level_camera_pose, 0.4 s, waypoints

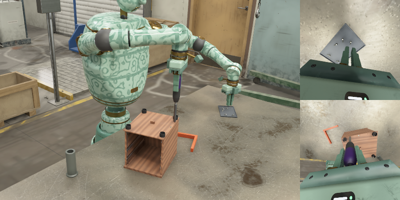R 124 462 1200, 0 100 -1, -34 0 -94, 31. L 501 766 1738, 0 100 -1, 89 0 45, 8. Base. Camera 809, 1 40 92, 100 -3 0
R531615550500600499466500406031 L625692684500600499589500545008 B500500500

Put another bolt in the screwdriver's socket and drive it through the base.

R531617550500600500466500406021 L625692684500600499589500545009
